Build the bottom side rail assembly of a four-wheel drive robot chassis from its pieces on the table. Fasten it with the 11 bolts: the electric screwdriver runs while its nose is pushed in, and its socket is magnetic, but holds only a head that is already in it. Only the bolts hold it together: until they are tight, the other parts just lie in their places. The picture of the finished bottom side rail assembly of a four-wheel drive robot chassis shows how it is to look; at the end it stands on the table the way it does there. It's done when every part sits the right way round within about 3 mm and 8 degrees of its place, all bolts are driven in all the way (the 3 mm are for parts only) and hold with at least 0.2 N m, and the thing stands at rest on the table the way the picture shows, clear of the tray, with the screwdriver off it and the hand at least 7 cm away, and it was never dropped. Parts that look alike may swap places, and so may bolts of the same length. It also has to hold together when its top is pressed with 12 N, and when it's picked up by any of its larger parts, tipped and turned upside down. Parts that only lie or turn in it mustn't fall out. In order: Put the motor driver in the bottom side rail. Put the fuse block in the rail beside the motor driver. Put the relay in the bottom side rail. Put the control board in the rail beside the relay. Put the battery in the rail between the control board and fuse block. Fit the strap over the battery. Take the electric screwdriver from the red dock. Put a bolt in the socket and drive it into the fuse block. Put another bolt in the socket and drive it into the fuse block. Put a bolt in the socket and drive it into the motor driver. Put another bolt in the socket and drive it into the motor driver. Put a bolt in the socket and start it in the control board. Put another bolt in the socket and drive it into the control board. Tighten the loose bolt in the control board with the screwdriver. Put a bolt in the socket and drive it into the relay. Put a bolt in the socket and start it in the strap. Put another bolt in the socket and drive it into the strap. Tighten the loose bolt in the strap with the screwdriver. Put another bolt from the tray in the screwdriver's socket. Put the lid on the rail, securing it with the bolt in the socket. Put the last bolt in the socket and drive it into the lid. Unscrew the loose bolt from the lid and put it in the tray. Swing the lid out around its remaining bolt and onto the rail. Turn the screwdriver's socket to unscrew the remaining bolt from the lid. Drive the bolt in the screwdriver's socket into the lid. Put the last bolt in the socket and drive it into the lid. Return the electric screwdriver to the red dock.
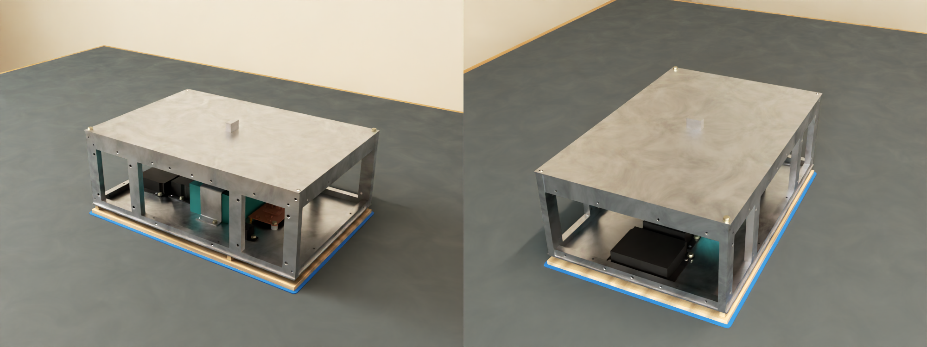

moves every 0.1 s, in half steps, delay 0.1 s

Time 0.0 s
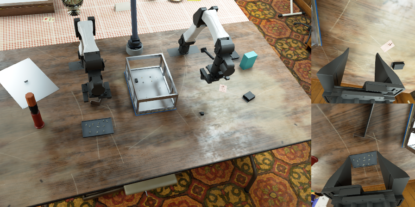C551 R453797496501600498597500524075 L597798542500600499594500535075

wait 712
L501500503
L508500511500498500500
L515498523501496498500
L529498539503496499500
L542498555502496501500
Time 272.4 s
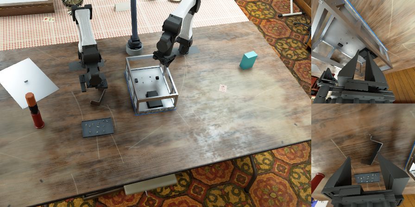C551 R445808521498600500596502527075 L542791550487597479580497440023

L537498485503458504500
L538500483504456502500
L539504481502456501500
L542506479502456501504
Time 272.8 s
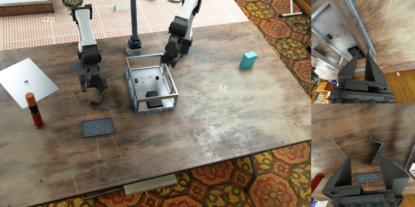C551 R445808521498600500596502527075 L548790547492597477594499465023

L542508479504458502500
L541512480504458502504
L546514480504458502500
L548516480502458501506
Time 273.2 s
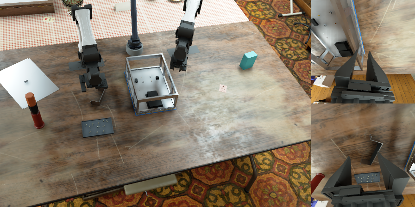C551 R445808521498600500596502527075 L555792544498598478600501492030

L551520479502458501500
L556522479502456501506
L560526479504456502500
L562530480503458504507
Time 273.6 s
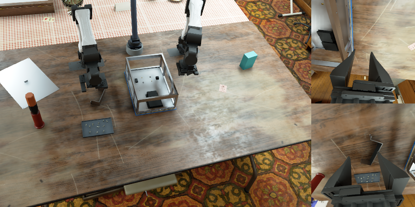C551 R445808521498600500596502527075 L565795540503598480598501520042

L565532481503458504500
L569534483504458502507
L571536489504458502500
L575538493503458504508
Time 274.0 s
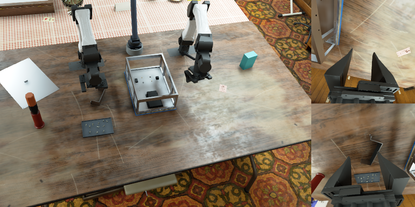C551 R445808521498600500596502527075 L577801536507598483588502547056

L579538495503458504500
L580536498504458504500
L583536504504458504500
L585538509504458504500
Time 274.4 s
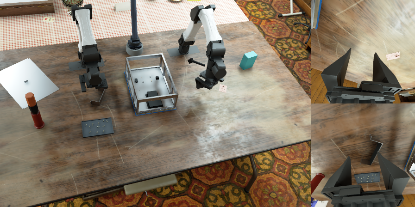C551 R445808521498600500596502527075 L591808535508599488572502569064

L588536517504458504500
L590536525505458507505
L592532535507458508500
L592528544508458506497
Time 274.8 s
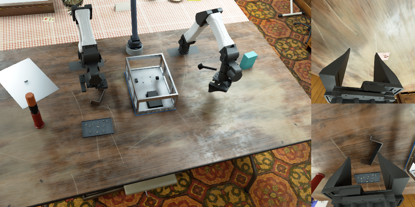C551 R445808521498600500596502527075 L607815538507600494551502586069

L581524548509462505500
L569522546509466505500
L549516536506474505500
L533510528505482503500
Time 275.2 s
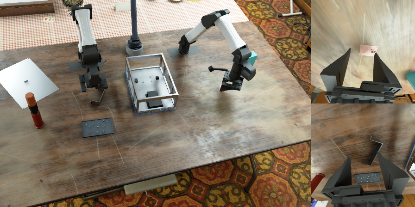C551 R445808521498600500596502527075 L621819546505600500529499596066

L517506515502490501500
hold
hold
hold
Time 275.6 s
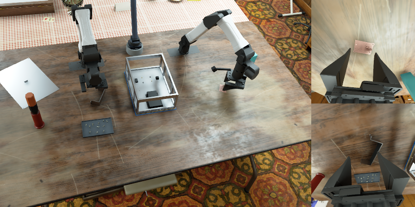C551 R445808521498600500596502527075 L624820548504600502524498597066

hold
L500500500
hold
L500500500
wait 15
L500504500
L498512499
L496520498
L497526501499500502500
L497524501
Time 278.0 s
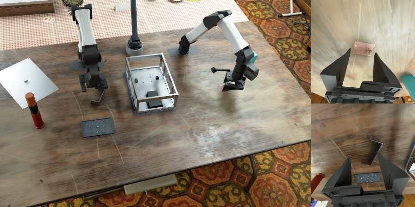C551 R445808521498600500596502527075 L624822548504600502523498597066

L496516498
hold
hold
L500502500500500500497
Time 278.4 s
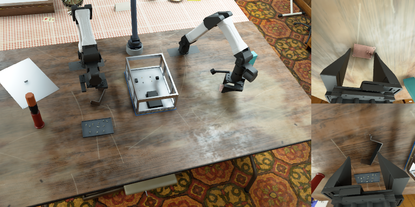C551 R445808521498600500596502527075 L624825548503600501523498597066

hold
L498500499500500500497
hold
L500502500499500502497
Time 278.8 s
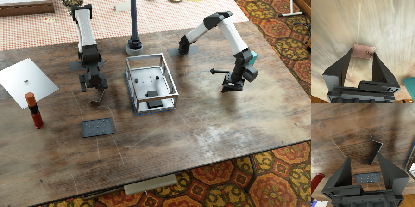C551 R445808521498600500596502527075 L624825548503600501524498597060

hold
L498500499500500500497
hold
L502500501500500500497
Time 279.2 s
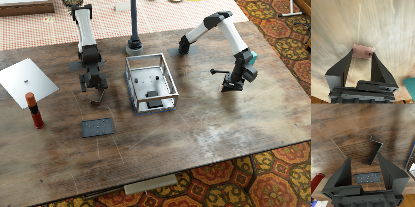C551 R445808521498600500596502527075 L624825548503600501524498597055

hold
L501500498500500500497
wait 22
L497496501
L494490499500502500500
